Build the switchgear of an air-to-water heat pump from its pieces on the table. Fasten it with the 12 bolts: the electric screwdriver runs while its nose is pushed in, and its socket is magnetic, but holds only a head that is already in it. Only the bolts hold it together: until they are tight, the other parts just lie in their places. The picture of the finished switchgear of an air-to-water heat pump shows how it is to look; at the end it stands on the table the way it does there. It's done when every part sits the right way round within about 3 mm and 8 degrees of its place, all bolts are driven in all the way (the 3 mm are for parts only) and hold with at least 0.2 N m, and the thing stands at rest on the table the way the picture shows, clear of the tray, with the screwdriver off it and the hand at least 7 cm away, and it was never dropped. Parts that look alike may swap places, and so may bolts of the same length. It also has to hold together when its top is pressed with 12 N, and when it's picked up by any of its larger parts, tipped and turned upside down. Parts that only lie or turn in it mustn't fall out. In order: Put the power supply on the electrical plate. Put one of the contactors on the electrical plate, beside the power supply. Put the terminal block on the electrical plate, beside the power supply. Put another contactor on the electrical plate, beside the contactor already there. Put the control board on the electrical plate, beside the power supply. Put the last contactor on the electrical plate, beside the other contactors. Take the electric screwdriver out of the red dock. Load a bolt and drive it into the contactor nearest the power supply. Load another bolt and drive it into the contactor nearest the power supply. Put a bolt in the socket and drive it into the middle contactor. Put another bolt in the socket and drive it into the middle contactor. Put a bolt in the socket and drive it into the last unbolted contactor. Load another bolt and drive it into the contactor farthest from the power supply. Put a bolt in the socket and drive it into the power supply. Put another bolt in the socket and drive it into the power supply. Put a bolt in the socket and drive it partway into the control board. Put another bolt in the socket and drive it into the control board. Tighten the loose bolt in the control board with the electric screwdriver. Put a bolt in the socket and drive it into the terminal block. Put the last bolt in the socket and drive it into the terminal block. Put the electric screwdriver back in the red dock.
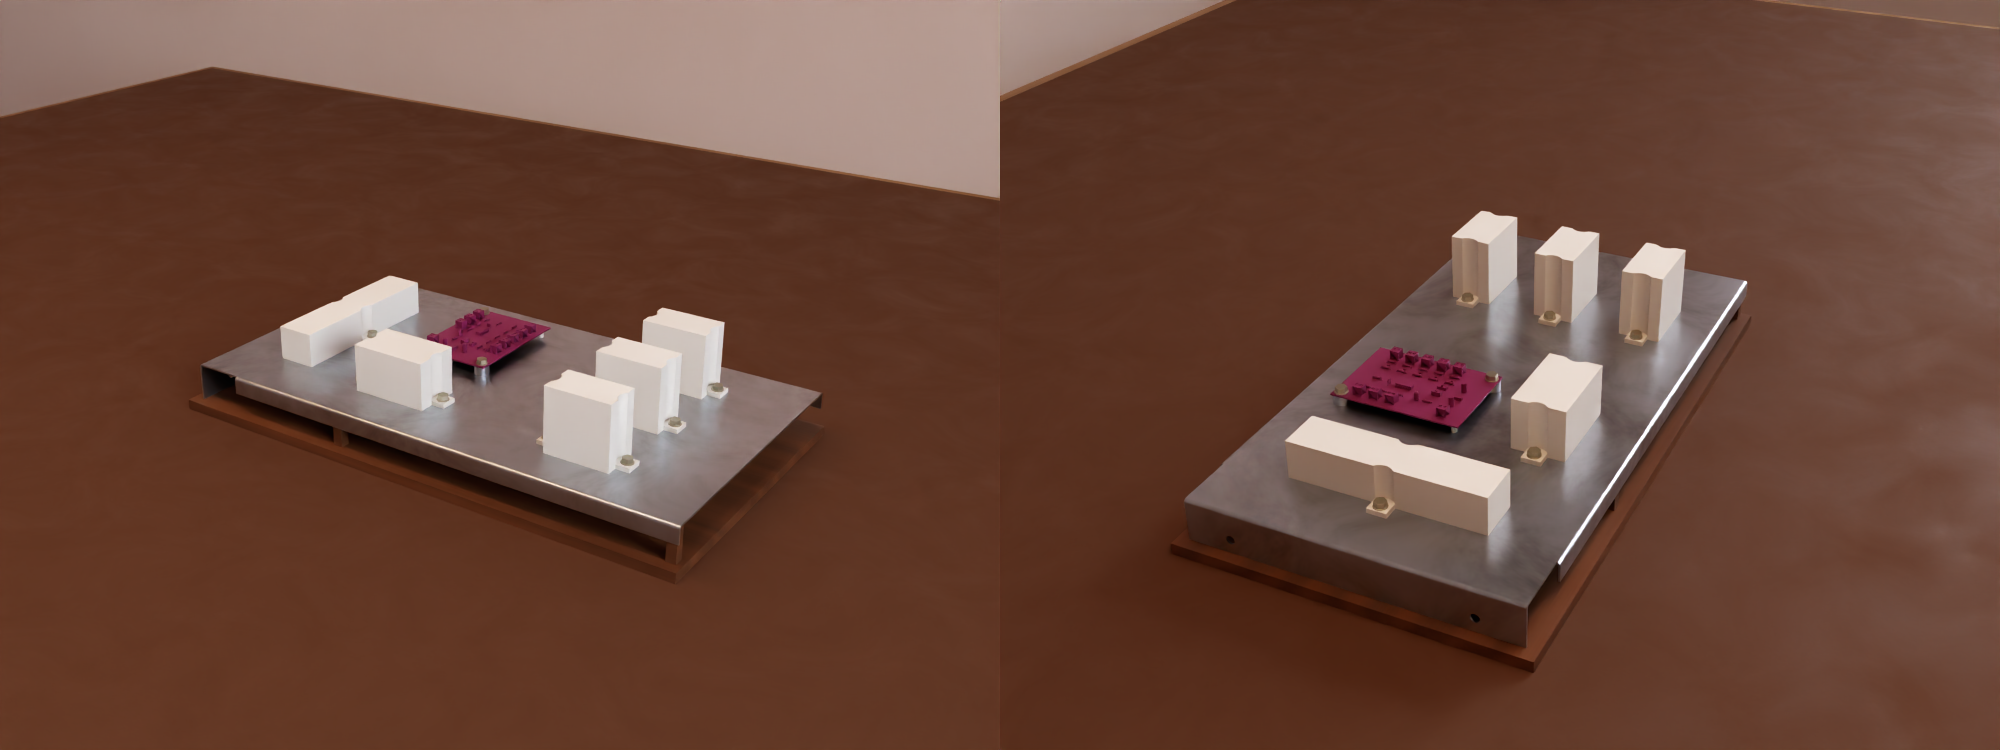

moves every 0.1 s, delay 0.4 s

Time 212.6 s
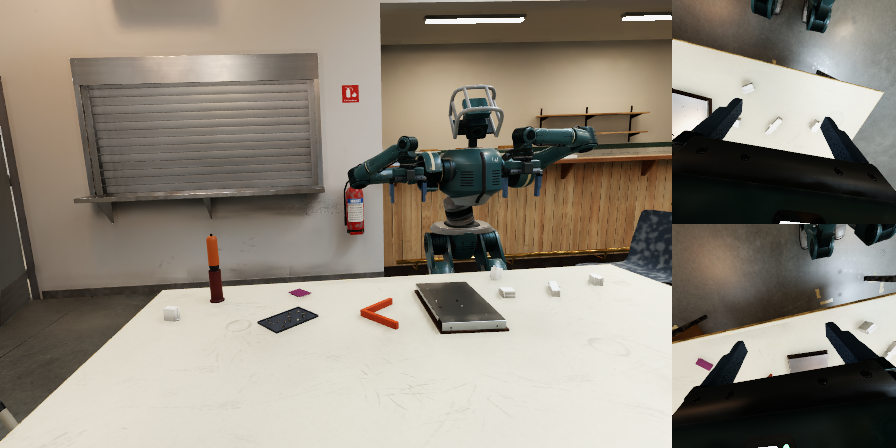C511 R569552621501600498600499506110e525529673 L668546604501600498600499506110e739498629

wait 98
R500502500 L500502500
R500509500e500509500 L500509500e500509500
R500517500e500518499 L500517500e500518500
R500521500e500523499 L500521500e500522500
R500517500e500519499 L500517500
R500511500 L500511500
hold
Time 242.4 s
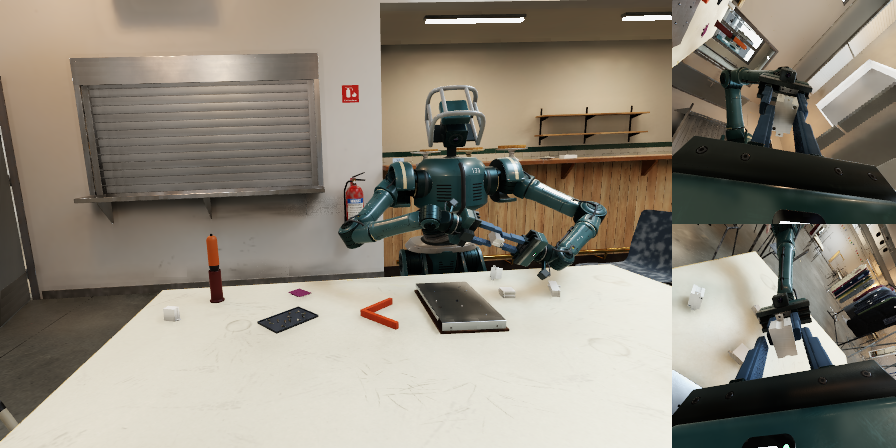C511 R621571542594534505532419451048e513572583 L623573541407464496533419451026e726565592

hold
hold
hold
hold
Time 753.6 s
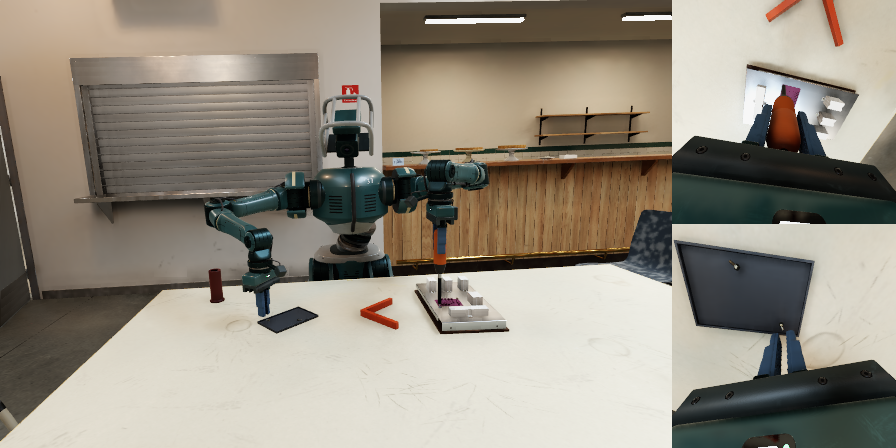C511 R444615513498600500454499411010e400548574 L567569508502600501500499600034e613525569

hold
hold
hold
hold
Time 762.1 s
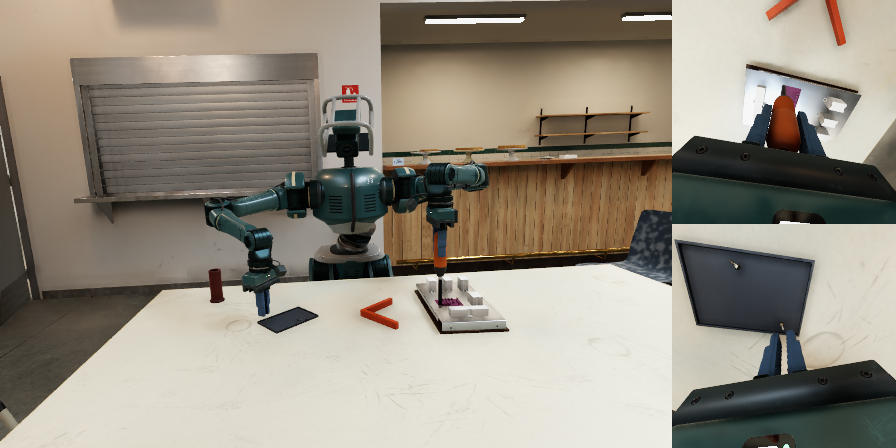C511 R443615513498600500454499411010e400548574 L567571508503600500500500600034e613526568

hold
hold
hold
hold
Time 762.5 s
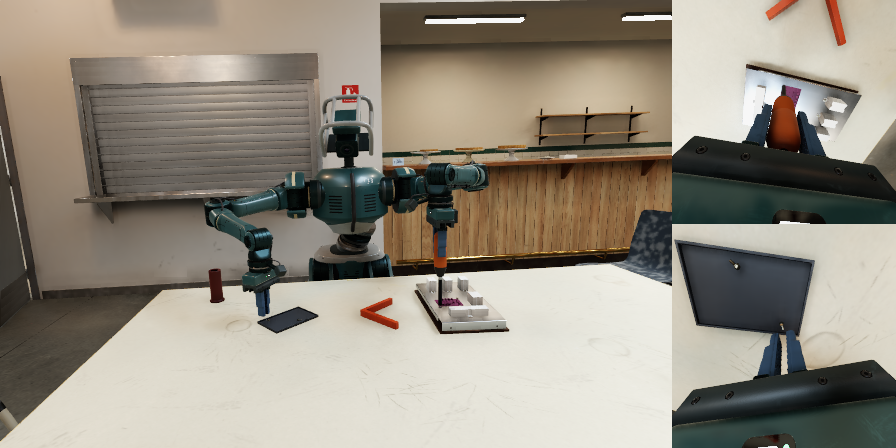C511 R443615513498600500454499411010e400548574 L567572508503600500500500600034e613526568

hold
hold
hold
hold
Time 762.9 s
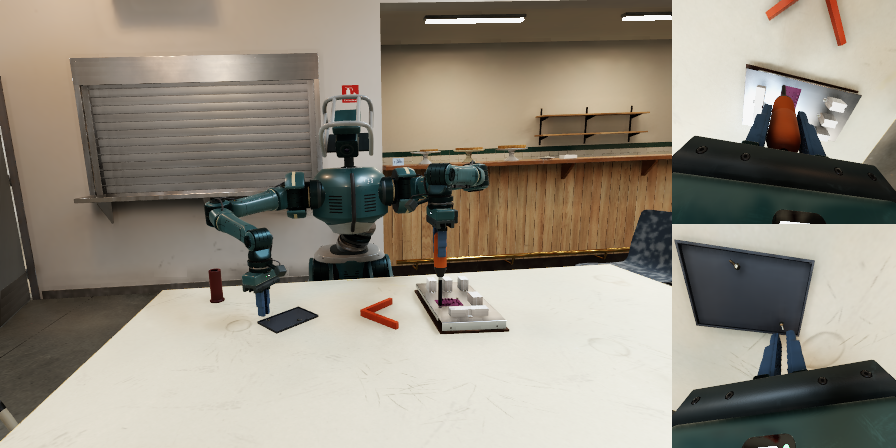C511 R443615513498600500454499411010e400548574 L567572508503600500500500600034e613526568

hold
hold
hold
hold
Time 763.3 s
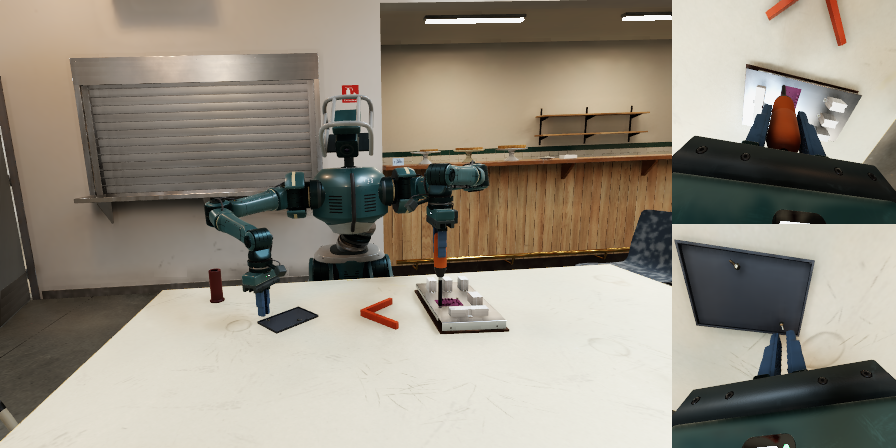C511 R443615513498600500454499411010e400548574 L567572508503600500500500600034e613526568

hold
hold
hold
hold
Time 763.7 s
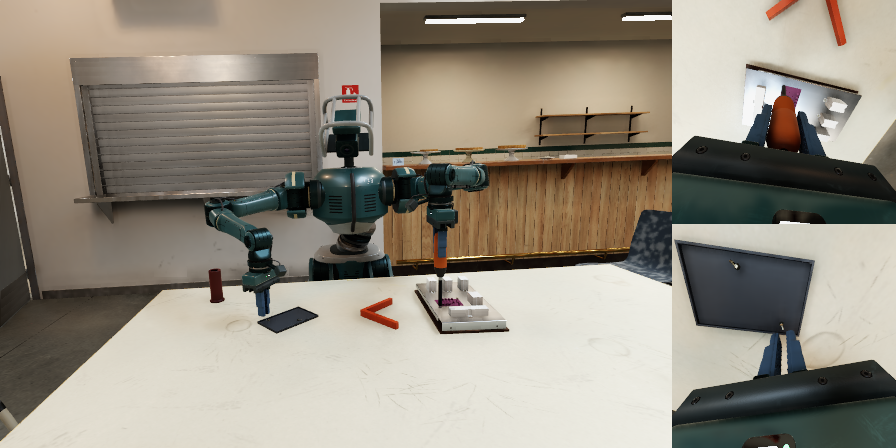C511 R443615513498600500454499411010e400548574 L567572508503600500500500600034e613526568

hold
hold
hold
hold
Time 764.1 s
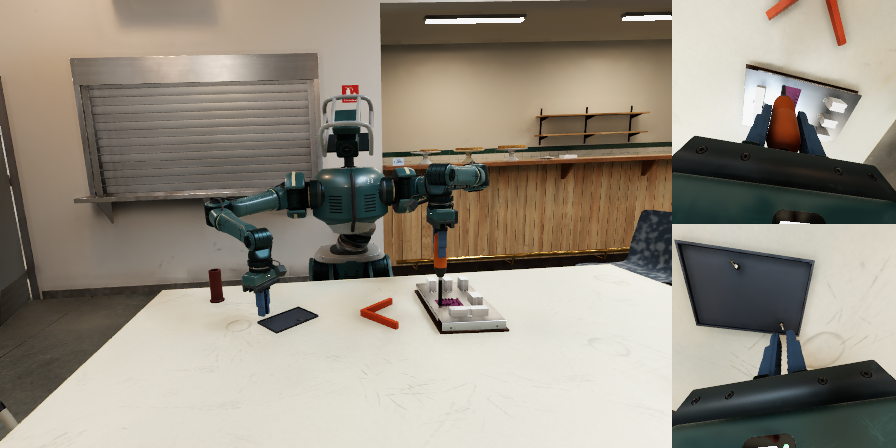C511 R443615513498600500454499411010e400548574 L567572508503600500500500600034e613526568

L500503500
L500499500
L500498500
hold
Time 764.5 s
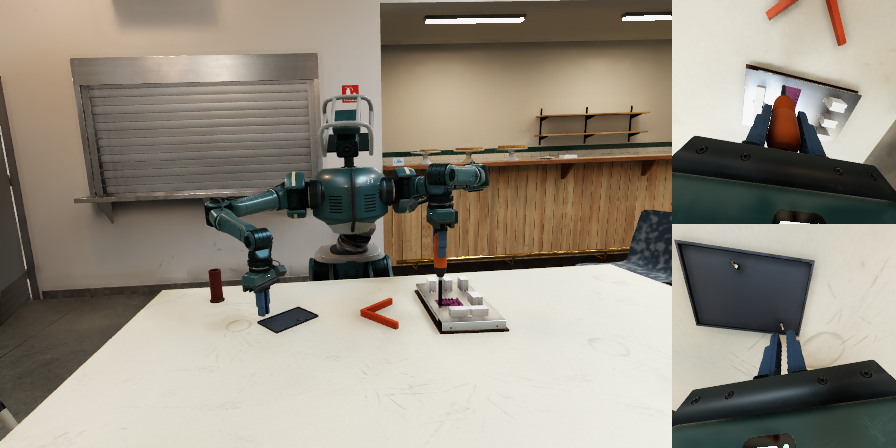C511 R443615513498600500454499411010e400548574 L567572508503600500500500600034e613526568

hold
hold
hold
hold
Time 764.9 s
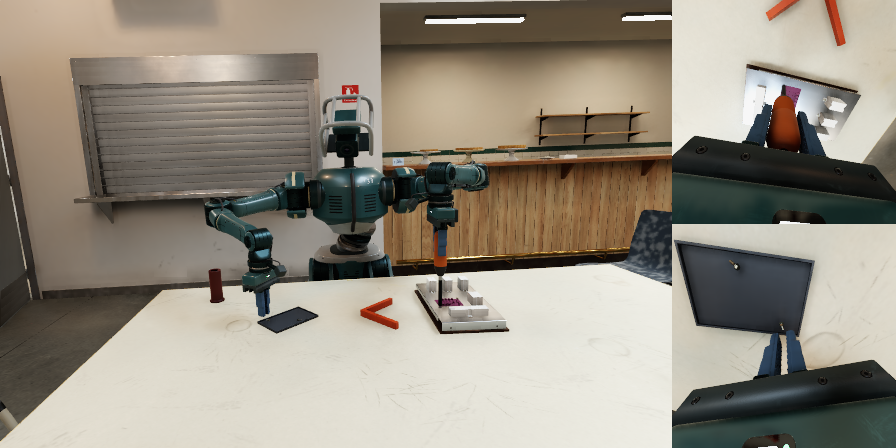C511 R444615513498600500454499411010e400548574 L567571508502600500500500600034e613526569

hold
hold
hold
hold
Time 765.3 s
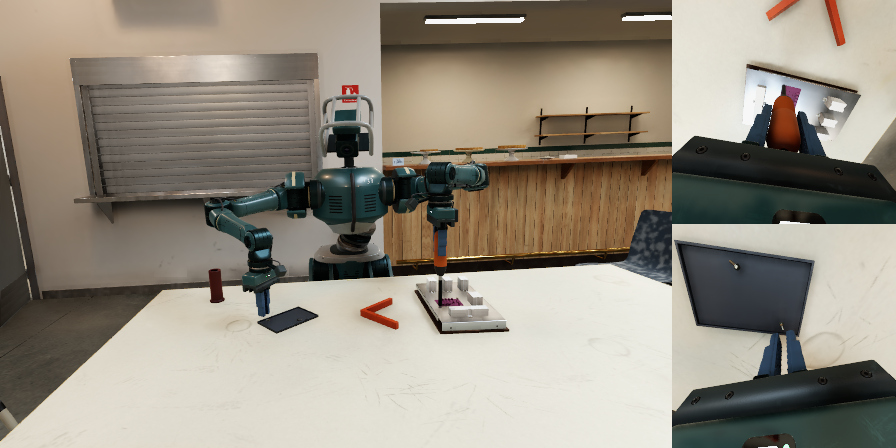C511 R444615513498600500454499411010e400548574 L567571508502600500500500600034e613526569

hold
hold
hold
hold
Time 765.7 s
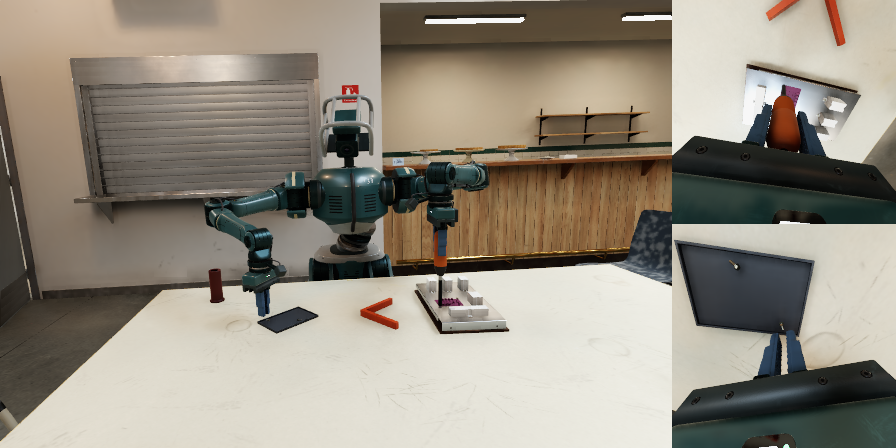C511 R444615513498600500454499411010e400548574 L567571508502600500500500600034e613526569

hold
hold
hold
hold
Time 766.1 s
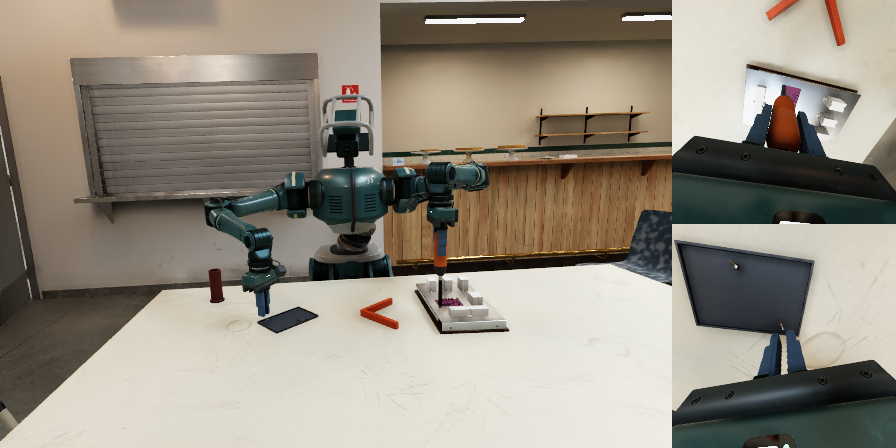C511 R444615513498600500454499411010e400548574 L567571508502600500500500600034e613526569

hold
hold
hold
hold
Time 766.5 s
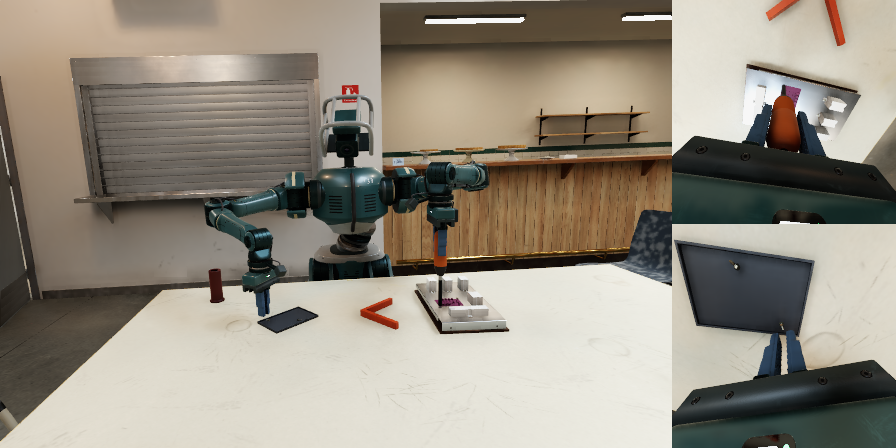C511 R444615513498600500454499411010e400548574 L567571508502600500500500600034e613526569

hold
hold
L499499500
L499497500
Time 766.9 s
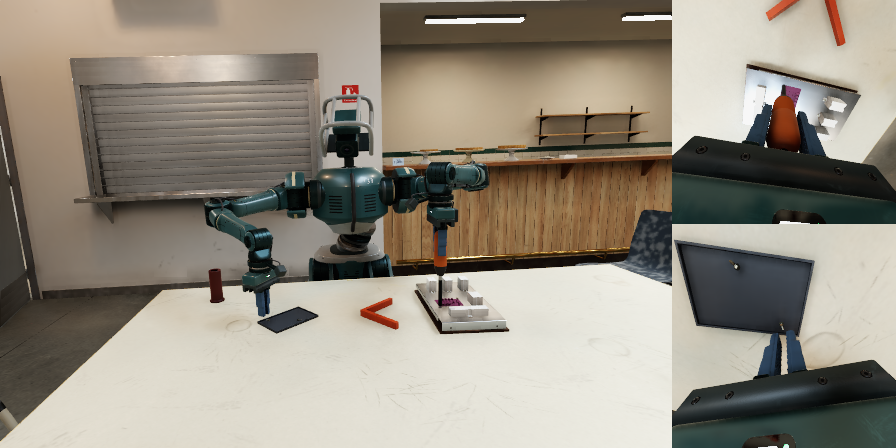C511 R444615513498600500454499411010e400548574 L567571508502600500500500600034e613526569

L499493500
L499489500
L501485502
L504487503
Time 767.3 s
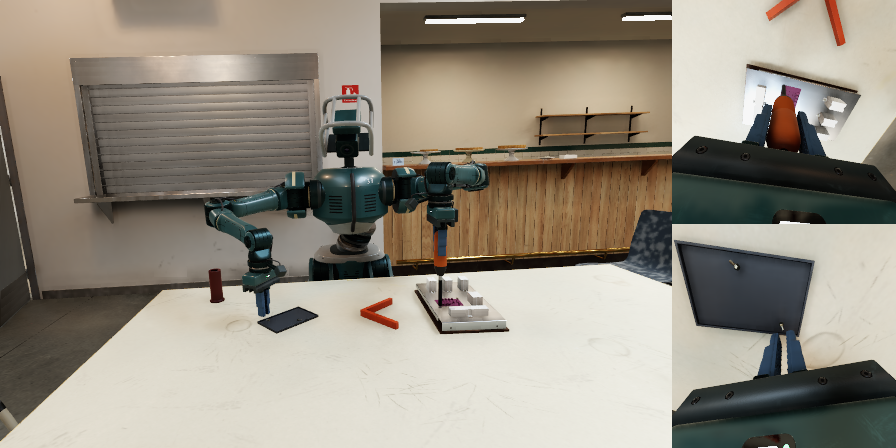C511 R444615513498600500454499411010e400548574 L567571508503600501500499600034e613526568

L511491507
L520495514
L527498519
L530499520
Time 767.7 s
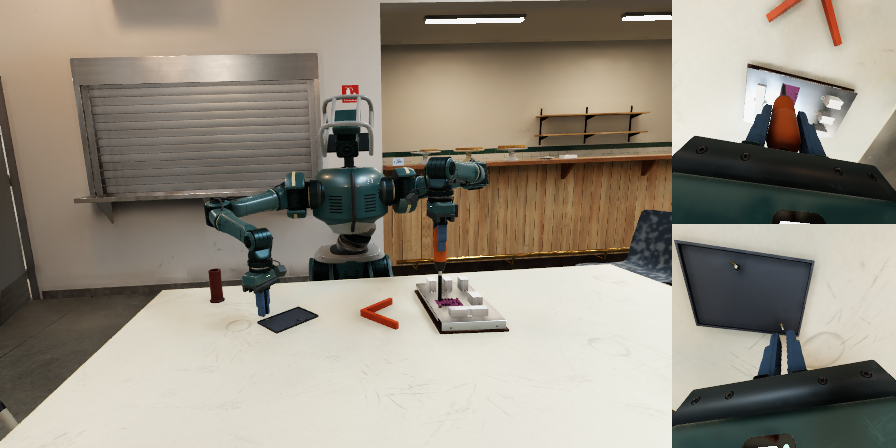C511 R443615513498600500454499411010e400548574 L567567508502600501500499600034e612524569

L525503516
L517507511
L508508505
L503504502
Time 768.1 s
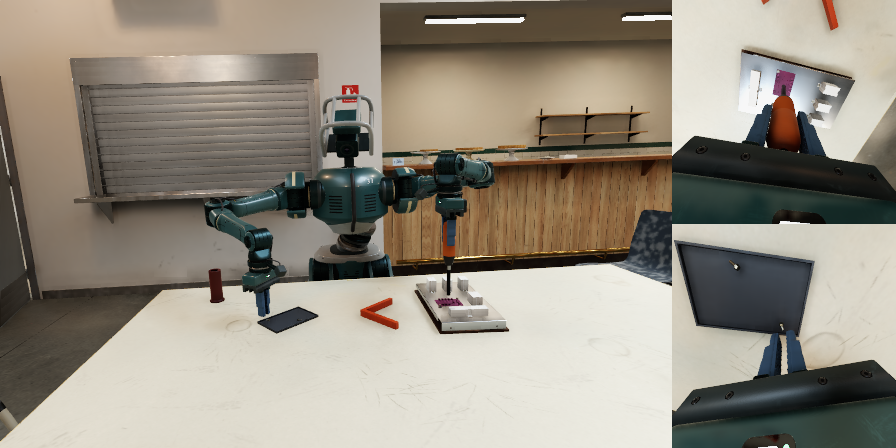C511 R444615513498600500454499411010e400548574 L576565514502600500500500600034e620524574

hold
hold
hold
hold
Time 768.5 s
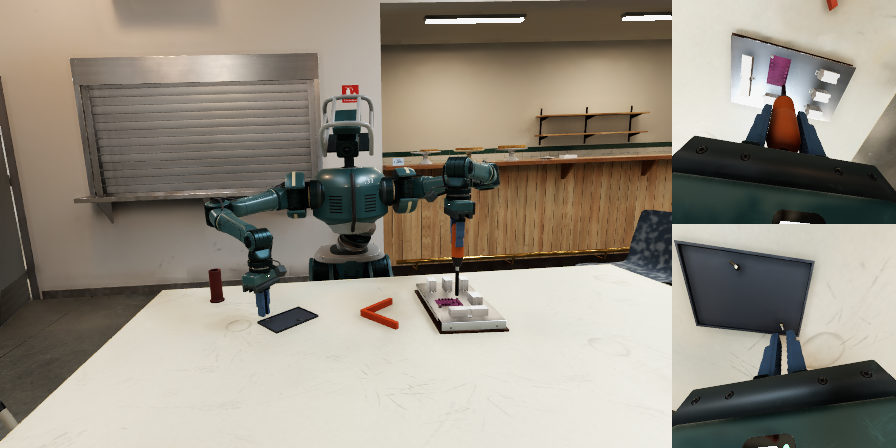C511 R444615513498600500454499411010e400548574 L583568518502600501500499600034e626526580

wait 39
R500500500500500500505
R504501498 L500500500
R508503496500499500500 L500503500
R509505496500498500497 L501505499
R507507497 L501506499
R504507499 L500505500
R501508500 L500507500
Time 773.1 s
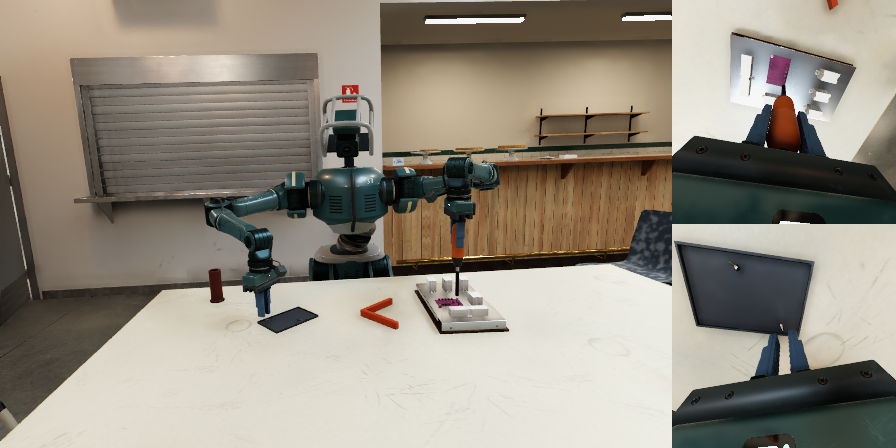C511 R444615513498600500454499411015e400548573 L583568518502600501500499600034e626526580

R500506500 L500507499
R500503500500500500489 L501506499
L500504500
hold
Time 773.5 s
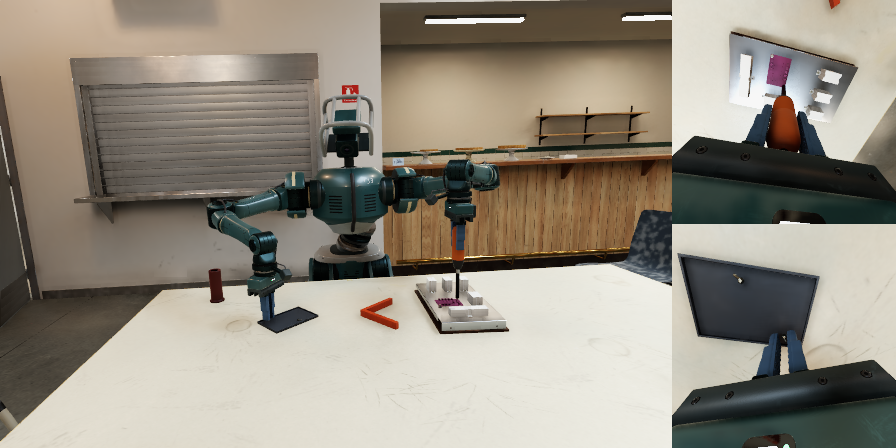C511 R447617512498600500455499411012e403549571 L583570518502600501500499600034e627527580

L499504500
L499504499
R500497499 L499505499
R500493499 L500505500
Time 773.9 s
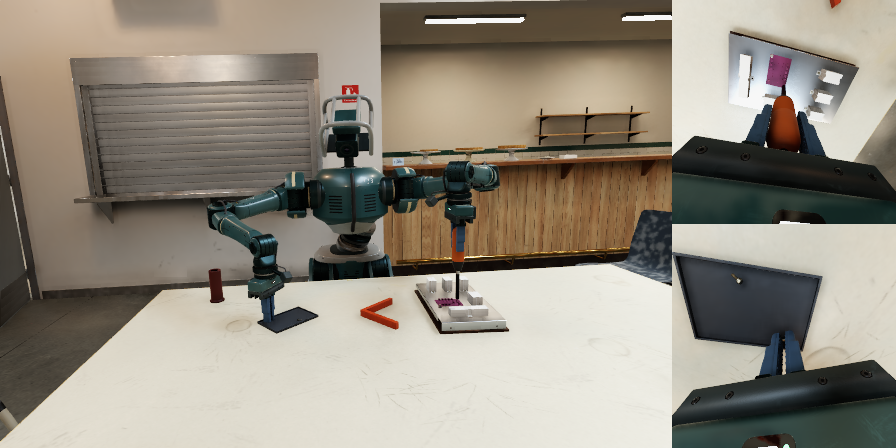C511 R447619512498600500455499411006e403550571 L583571518502600501500499600034e627528580

R505492498 L500505500
R511495496 L500505500
R512500495
R509503496
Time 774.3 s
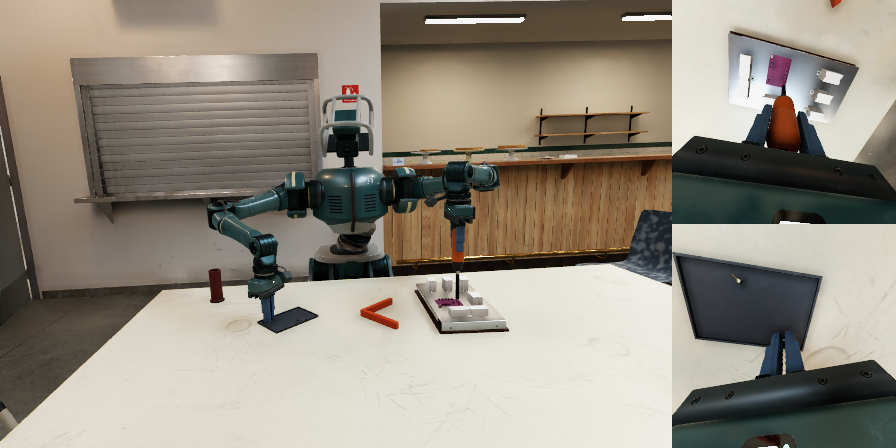C511 R447618512498600500455499411006e403550571 L583571518503600501500499600034e626527579

R505506498
R502507499
R500505500
R500502500500500500514
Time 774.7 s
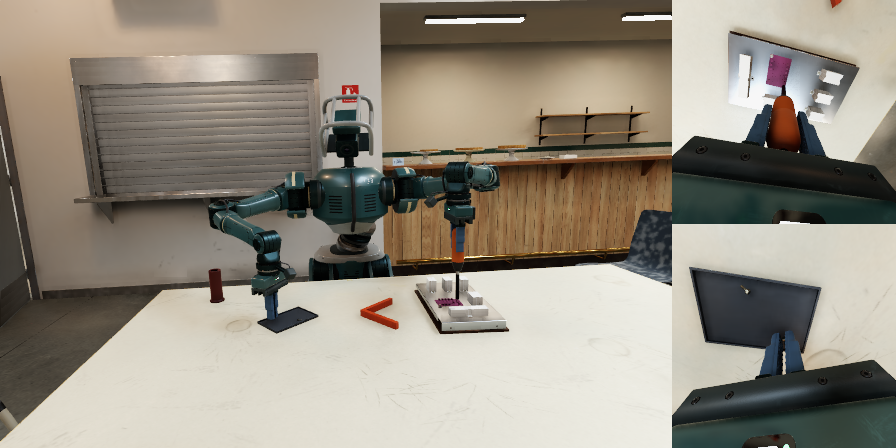C511 R450616511498600500455499411006e405549569 L583571518503600501500499600034e627528580

R500501500500500500505
hold
R500497499
R500493499
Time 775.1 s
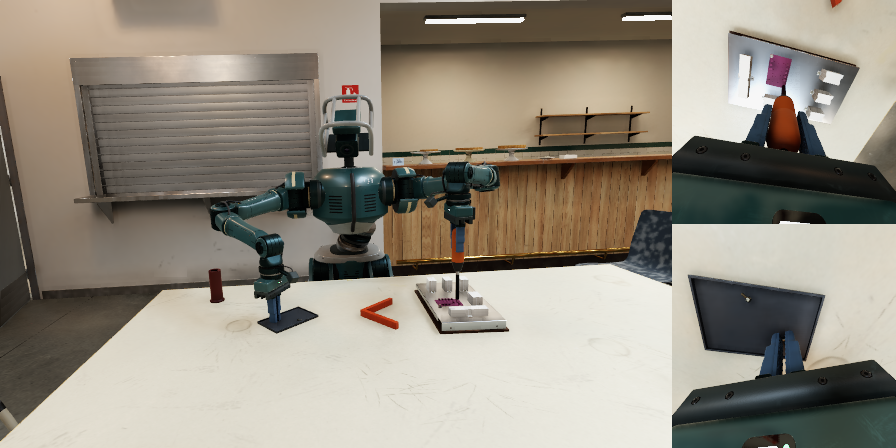C511 R452619510498600500455499411006e406550569 L583572518503600501500499600034e627528580

R500490500
R500490500
R500493499 L500501500
L500497500
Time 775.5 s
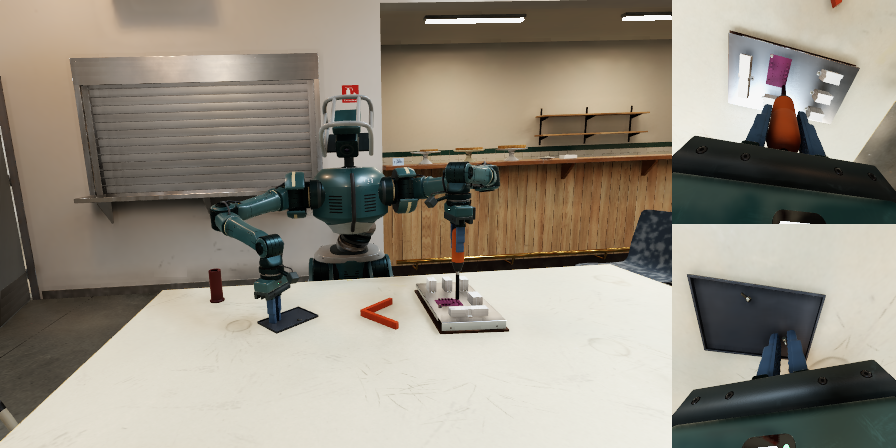C511 R452618510498600500455499411011e406550569 L583572518502600501500499600034e627528580

R500500500 L500497500
hold
hold
hold
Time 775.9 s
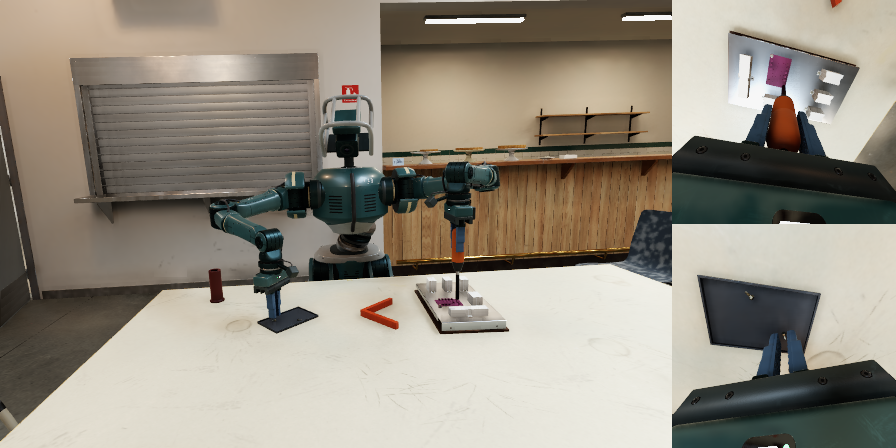C511 R452615510498600499455499411011e405549569 L583571518502600501500499600034e627528580

hold
hold
hold
hold
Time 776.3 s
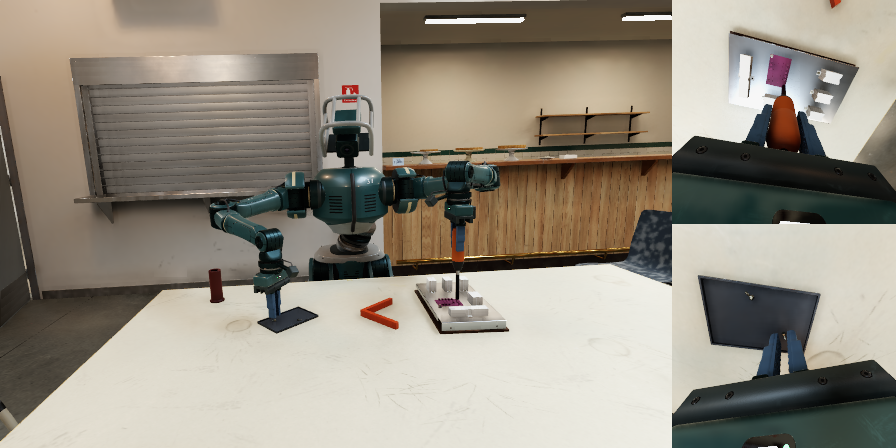C511 R452615510498600500455499411011e405549569 L583571518502600501500499600034e627527580

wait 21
R499500501500500500503
R494500502
R489500504500500500495
R491500504
R496500502
hold
hold
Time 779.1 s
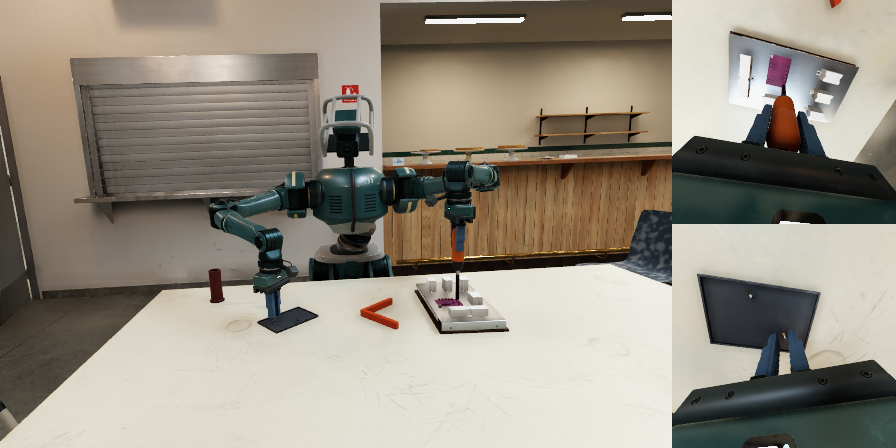C511 R451615510498600500455499411014e405549569 L583571518502600501500499600034e627527580

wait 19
R500504501500501500500
R500508502500502500500
R500510502500502500500
R500509501
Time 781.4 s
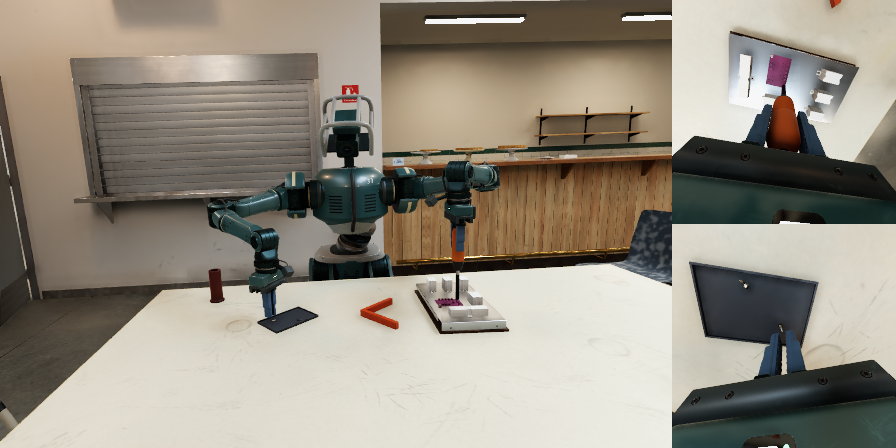C511 R448615511498600500455499411008e403549571 L583571518502600501500499600034e627527580

R500505500
R500502500
hold
R500500500500500500503
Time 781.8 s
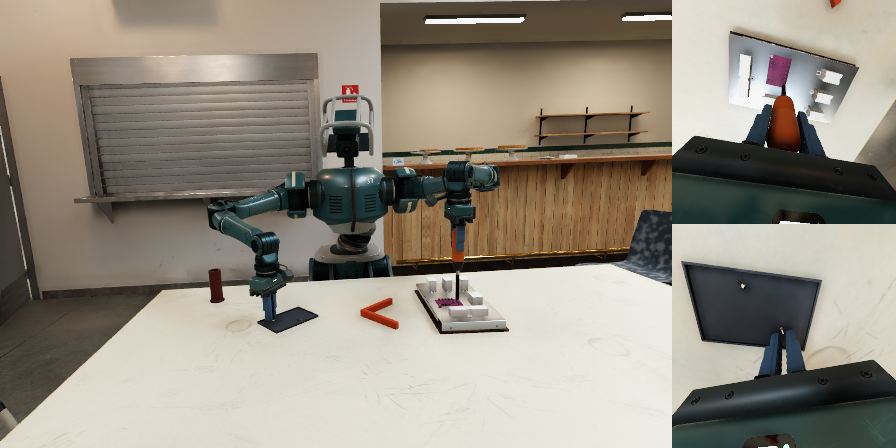C511 R448618512498600500453499412008e403550571 L583571518502600501500499600034e627527580

R500500500500500500503
R500500500500500500503
R500500500500500500496
hold
hold
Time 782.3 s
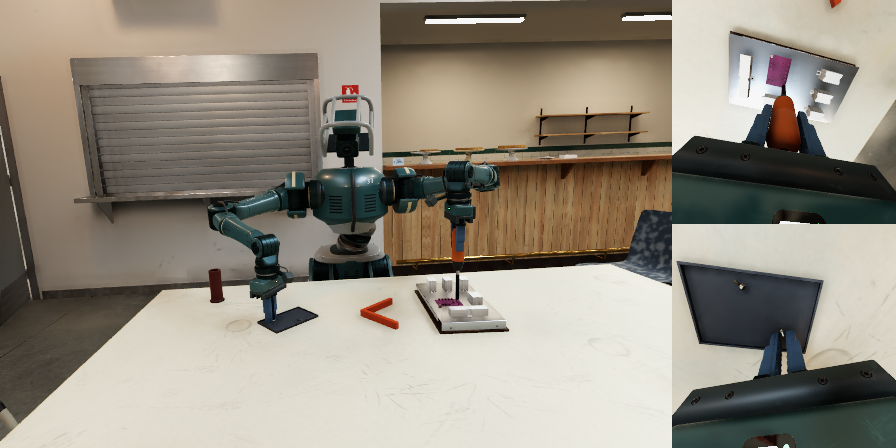C511 R448619512498600500453499412011e403550571 L583571518502600501500499600034e627527580

hold
R501500500
R502500499
R503501499
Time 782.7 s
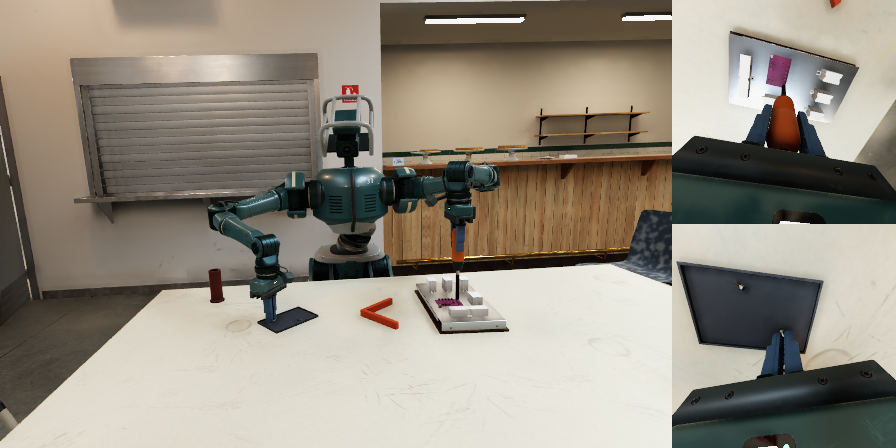C511 R449619512498600500453499412004e403550571 L583571518502600501500499600034e627527580

R502502499
hold
hold
R501502500500500500495
hold
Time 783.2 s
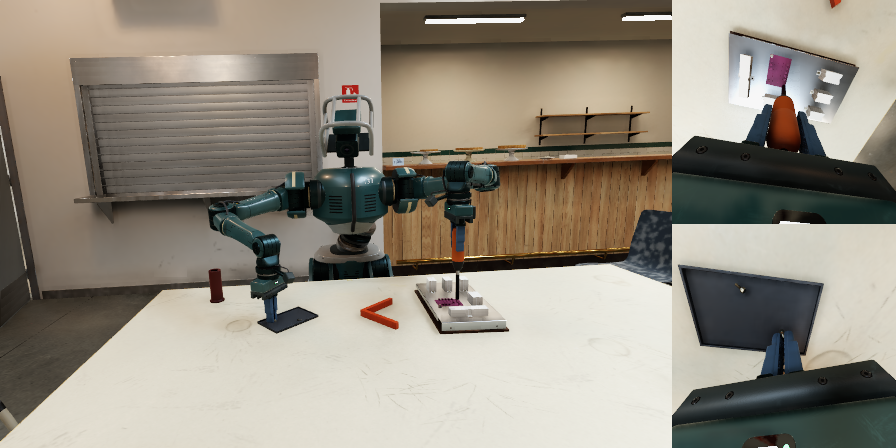C511 R449619511498600500453499412004e404550570 L583571518502600501500499600034e627527580

hold
hold
hold
hold
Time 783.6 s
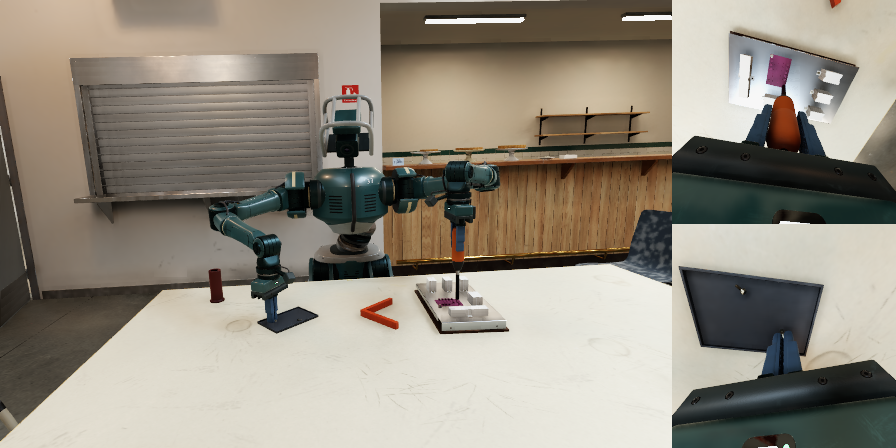C511 R449619511498600500453499412002e404550570 L583571518502600501500499600034e627527580

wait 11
R500501501
R499497501
R499490501
R500480500
R502472500500500499500
R518472503501497493500
R537477507501494485500
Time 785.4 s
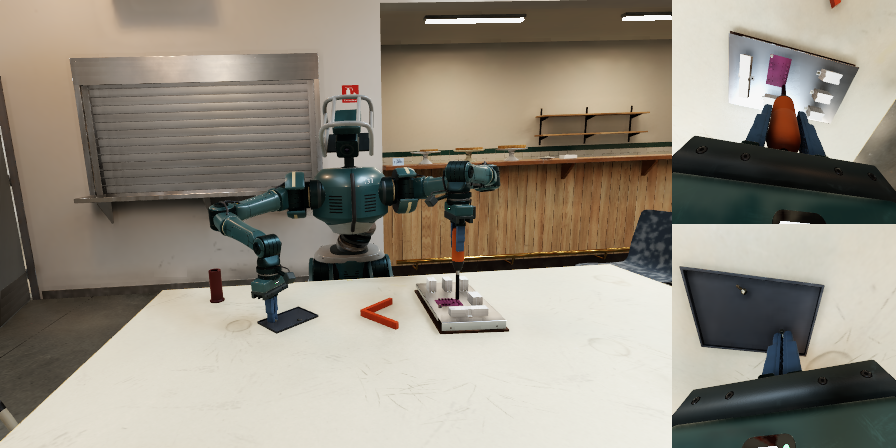C511 R449619511498600500453499412002e404550570 L583571518502600501500499600034e627527580

R552486511500492479500
R558492513499491475500e499508502 L500498500
R560494512498490473500 L500496500e499495501
R560494511497490473500 L500493500
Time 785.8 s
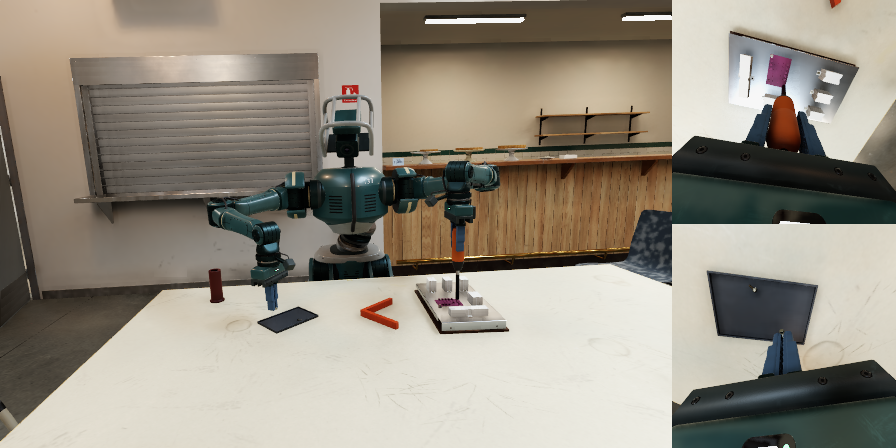C511 R452609512502600500454501411002e403547570 L583571518502600501500499600034e627527580

R561493511496491473500 L500488499
R562492510495492473500 L500484499
R563493511495492473500 L499476500
R561493512494493473500 L496468502
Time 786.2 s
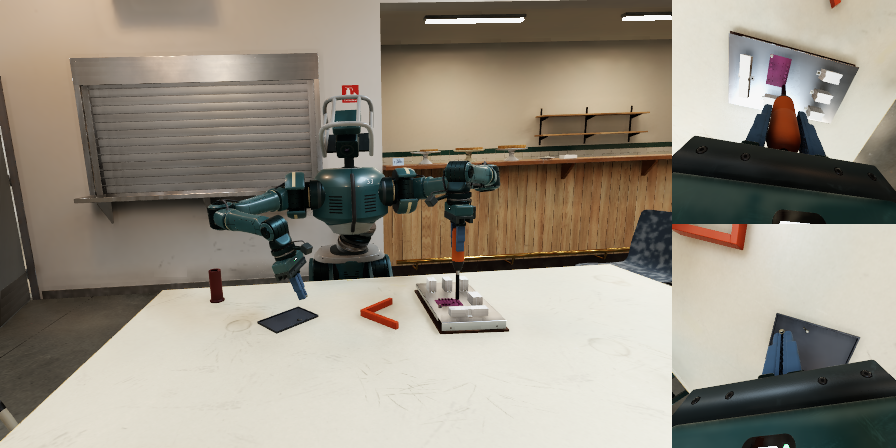C511 R475604517534594502469513406002e404550570 L583571518502600501500499600034e627527580

R560492513493494473500e516530500 L482466506
R559492512492495473500 L466472512
R559491512492496473500 L456477515
R557491511492496474500 L453480517
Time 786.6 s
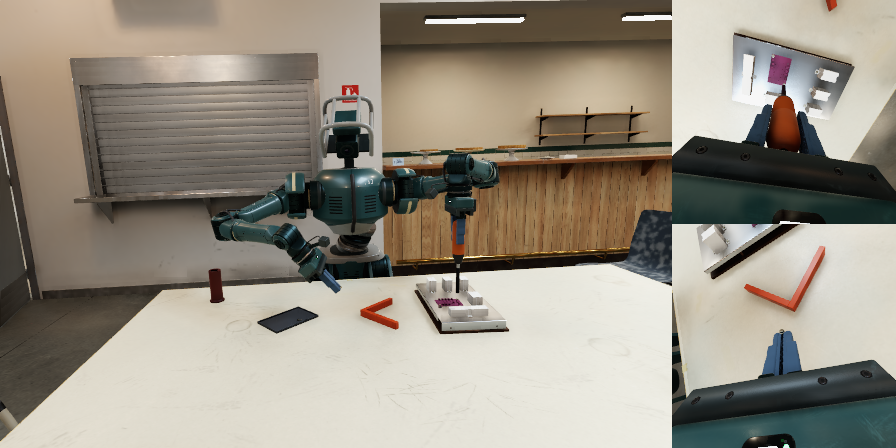C511 R501601522566575503487516402002e407560569 L583564518502600501500499600034e625524580

R549492509493498479500 L454481517
R542495508495499483500 L454481517
R532499504497499490500 L460486514
R524502502498500495500 L467493510
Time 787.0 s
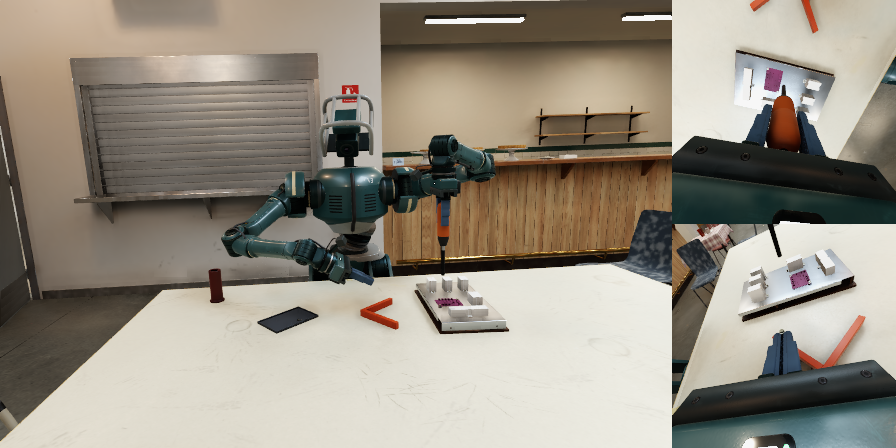C511 R527597527590544504500509400002e416574569 L570552522502600501500499600034e620518577

R514502501 L479503506
R505502501 L491511503
L497510501
L500504500
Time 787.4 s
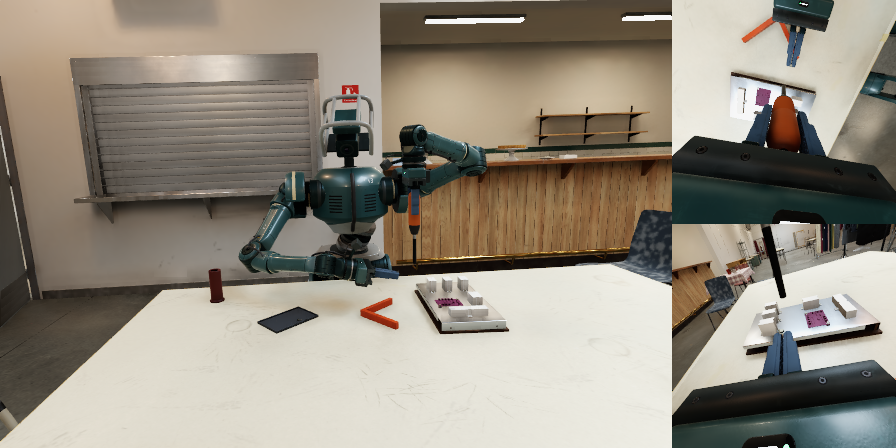C511 R545595531598521504504501400002e429587571 L552545528503600501500499600034e611512572

hold
hold
hold
hold
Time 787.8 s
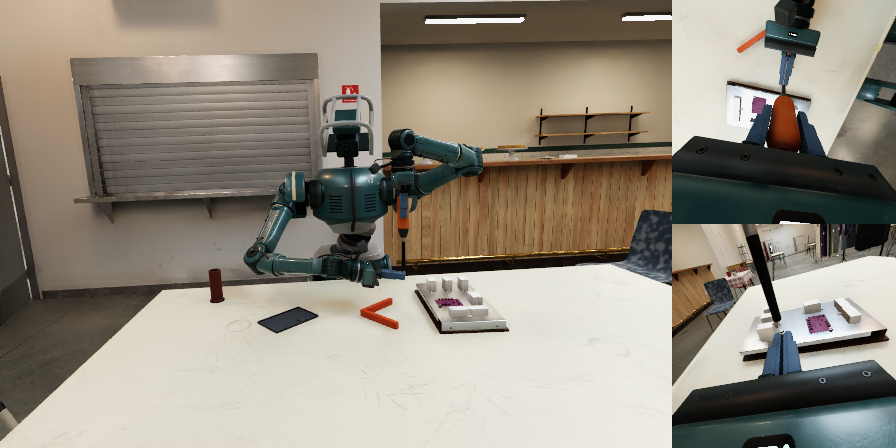C511 R549595531598519504504500400002e432588571 L546548530502600501500499600034e608513570

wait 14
L500503500
L500507501
L501509501
R500499500 L500508500
L500507500501500500500e500500500
L500506501
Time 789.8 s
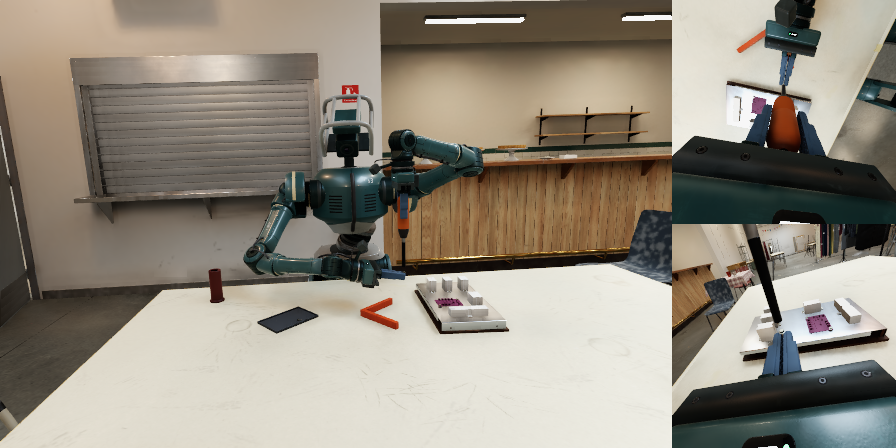C511 R548595531598519504504500400002e432588570 L546549530502600501500499600034e609513570

L500507501
L500509500
L499508500
hold
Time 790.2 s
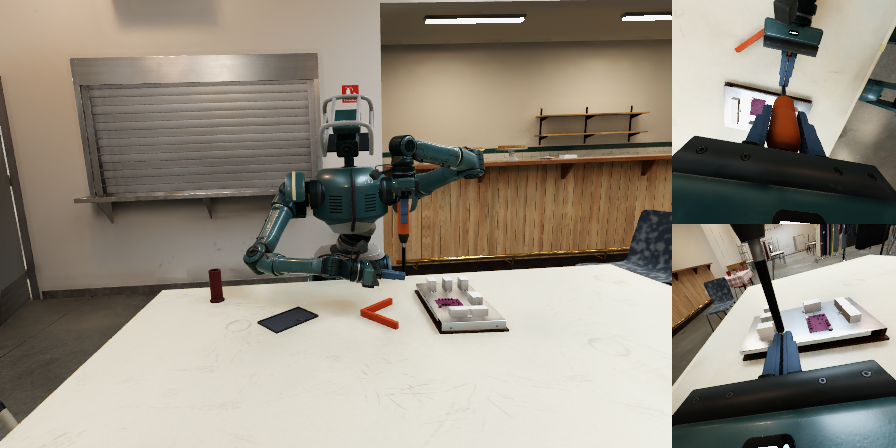C511 R548596531598520504504500400002e432588570 L546552530502600501500499600034e609514570

L499504501
L500503500
hold
L499504502
